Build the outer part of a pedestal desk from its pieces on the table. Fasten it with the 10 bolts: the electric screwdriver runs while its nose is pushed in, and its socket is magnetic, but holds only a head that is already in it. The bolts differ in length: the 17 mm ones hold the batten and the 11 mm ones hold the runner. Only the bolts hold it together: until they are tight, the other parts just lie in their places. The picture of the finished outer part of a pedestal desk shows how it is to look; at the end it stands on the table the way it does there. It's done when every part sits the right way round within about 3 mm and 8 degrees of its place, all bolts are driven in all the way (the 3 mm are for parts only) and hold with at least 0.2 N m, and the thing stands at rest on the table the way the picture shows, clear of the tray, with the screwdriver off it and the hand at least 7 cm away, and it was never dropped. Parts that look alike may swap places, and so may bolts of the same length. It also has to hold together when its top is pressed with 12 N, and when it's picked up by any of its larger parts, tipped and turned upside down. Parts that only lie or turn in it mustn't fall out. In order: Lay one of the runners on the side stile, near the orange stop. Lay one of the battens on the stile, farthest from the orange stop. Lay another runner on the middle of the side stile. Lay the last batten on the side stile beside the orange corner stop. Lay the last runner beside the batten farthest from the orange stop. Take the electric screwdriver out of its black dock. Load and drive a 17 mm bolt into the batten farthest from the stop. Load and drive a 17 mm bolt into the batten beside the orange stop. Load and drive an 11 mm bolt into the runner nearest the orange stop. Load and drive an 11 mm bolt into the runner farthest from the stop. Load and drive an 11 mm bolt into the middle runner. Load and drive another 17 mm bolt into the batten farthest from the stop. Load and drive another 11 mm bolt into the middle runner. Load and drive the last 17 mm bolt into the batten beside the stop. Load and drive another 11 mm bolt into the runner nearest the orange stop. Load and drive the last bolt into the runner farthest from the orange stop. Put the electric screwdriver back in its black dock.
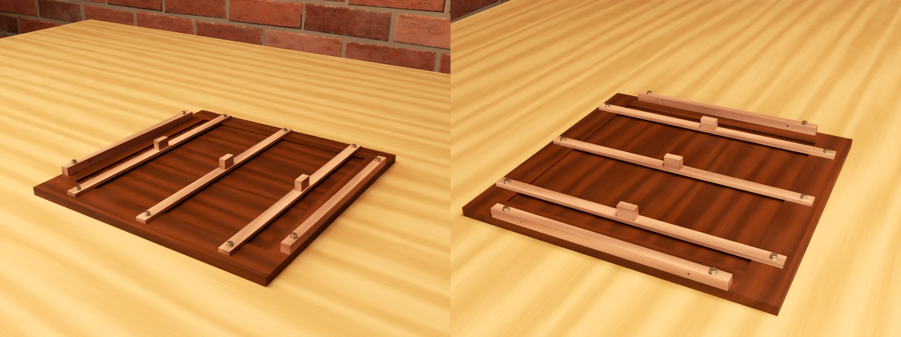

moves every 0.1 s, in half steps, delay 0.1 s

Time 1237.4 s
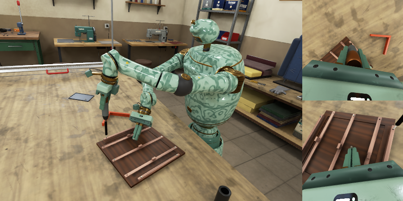C527 R493641423475570434407501536002e511595532 L456598426481598507524498597029e538563418

L502500499
L502500499
L503500501
L503502501
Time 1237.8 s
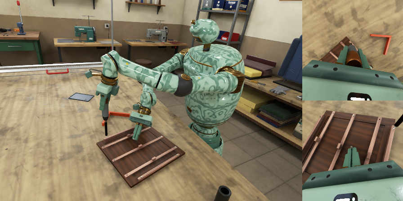C527 R493641423475570434407501536002e511595532 L456599426481598507524498597029e538563418

L502504499
L502504499
L502504499
L503502501
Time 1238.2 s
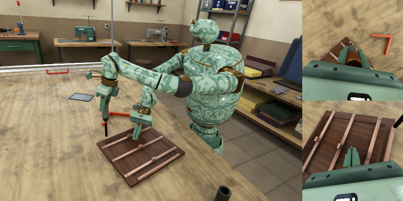C527 R493641423475570434407501536002e511595532 L456601426481598507524498597029e538564418

L501500502
L501500502
L503500501
L503496501
